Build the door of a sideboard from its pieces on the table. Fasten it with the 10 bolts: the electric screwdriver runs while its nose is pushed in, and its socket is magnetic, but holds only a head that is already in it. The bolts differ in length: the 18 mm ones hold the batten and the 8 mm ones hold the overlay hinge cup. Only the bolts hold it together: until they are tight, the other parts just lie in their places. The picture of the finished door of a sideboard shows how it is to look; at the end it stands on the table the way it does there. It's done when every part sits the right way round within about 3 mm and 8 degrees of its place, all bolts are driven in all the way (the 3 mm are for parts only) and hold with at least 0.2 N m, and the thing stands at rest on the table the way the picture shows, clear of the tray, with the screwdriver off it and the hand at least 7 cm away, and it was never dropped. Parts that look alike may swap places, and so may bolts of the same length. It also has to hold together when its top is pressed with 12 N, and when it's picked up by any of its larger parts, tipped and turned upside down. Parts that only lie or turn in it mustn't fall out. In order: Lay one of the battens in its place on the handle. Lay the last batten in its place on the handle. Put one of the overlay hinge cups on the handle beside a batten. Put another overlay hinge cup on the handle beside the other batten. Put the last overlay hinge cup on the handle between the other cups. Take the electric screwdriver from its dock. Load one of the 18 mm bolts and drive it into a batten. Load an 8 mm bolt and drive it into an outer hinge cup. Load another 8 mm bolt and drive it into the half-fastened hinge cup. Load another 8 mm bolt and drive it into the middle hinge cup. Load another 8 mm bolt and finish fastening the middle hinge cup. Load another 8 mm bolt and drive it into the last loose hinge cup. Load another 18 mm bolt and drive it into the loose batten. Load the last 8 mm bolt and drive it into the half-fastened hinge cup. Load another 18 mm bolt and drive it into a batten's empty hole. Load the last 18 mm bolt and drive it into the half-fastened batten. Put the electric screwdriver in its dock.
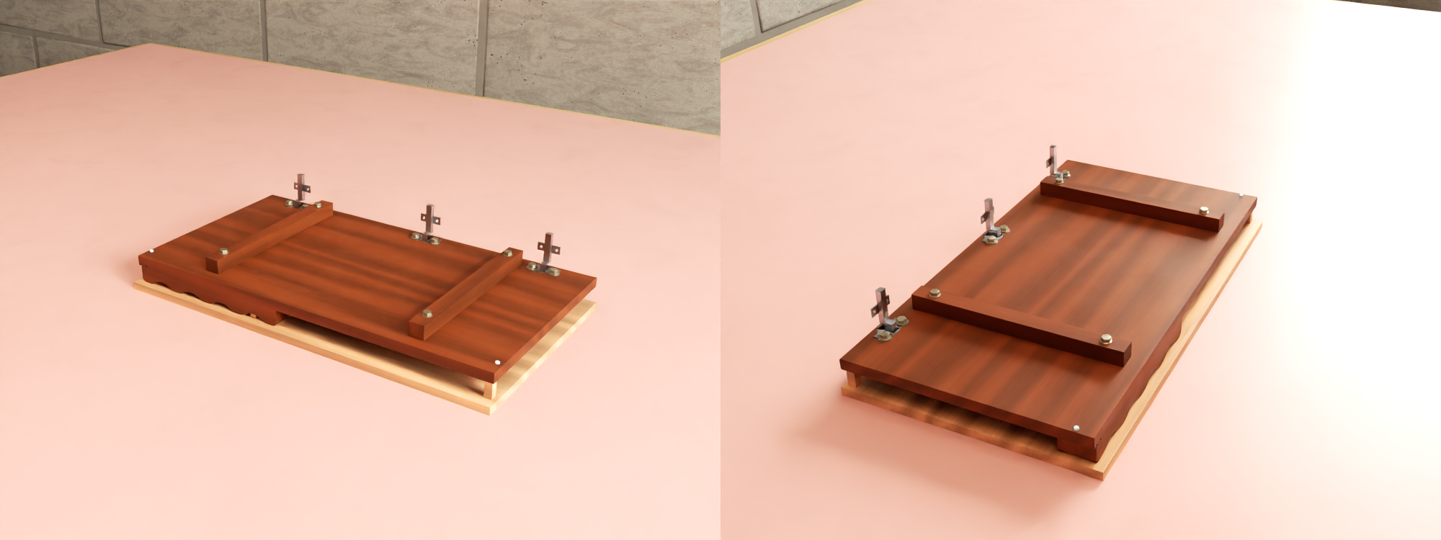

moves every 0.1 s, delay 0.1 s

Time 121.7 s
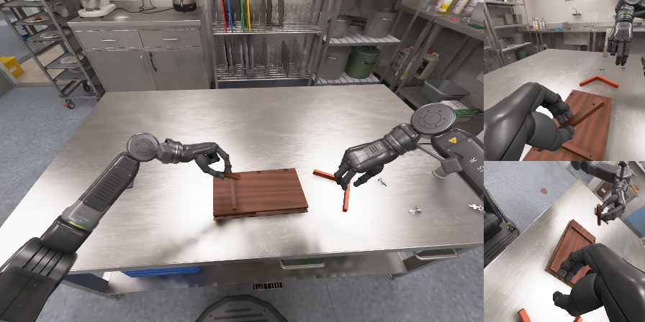C548 R573613334497600498401496490022t515528624i524565625m506566625r490541566l479539559e622582271 L487611345556580477436525427007t515464624i523441625m506443625r490457556l478458551e401605278

L548504505510516507500
L546507506511515508500
L542508505511515509500e536483527
L540509505512514510500
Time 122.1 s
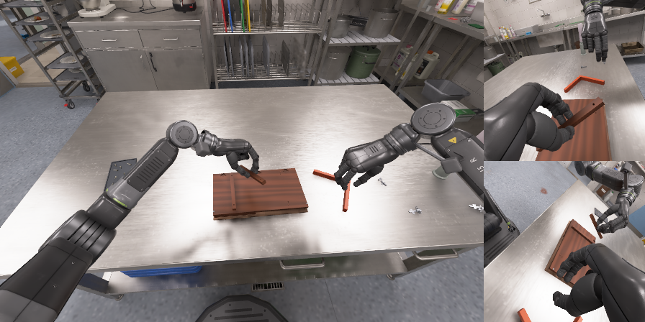C548 R572613334497600498401496490022t515528624i524565625m506566625r490541566l479539559e622582271 L506614347543587477419526448007t515464624i523441625m506443625r490457556l478458551e417602291

L538511504512513511500e534480522
L536514503513512511500
L532515504513512511500
L528515503513511510500
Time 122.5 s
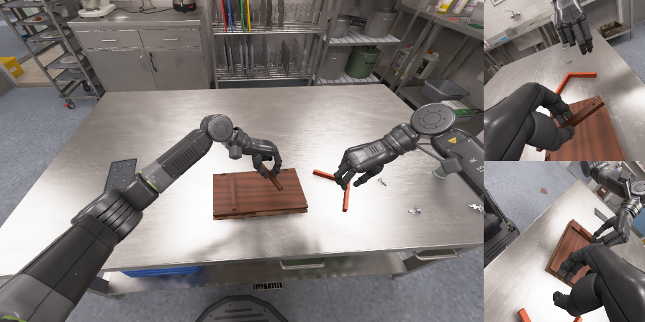C548 R572613334497600498401496490022t515528624i524565625m506566625r490541566l479539559e622582271 L521619349525596484407519468007t515464624i523441625m506443625r490457556l478458551e430595300

L526515503512509510500
L522516503511507508500e525485508
L518518504509506507500e520484508
L511520503506504505500e513487506
